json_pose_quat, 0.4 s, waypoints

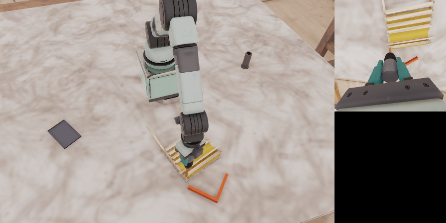R 515 -75 194, 0 0 -100, -35 94 0, 36. Camera 901 -280 1010, -59 19 -78, 30 95 0
{"arm": {"position": [0.515, -0.075, 0.194], "rotation": [0.002, -0.178, 0.984, 0.001], "gripper": 0.036}}

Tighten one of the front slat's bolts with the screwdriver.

{"arm": {"position": [0.515, -0.076, 0.196], "rotation": [0.002, -0.178, 0.984, 0.003], "gripper": 0.000}}
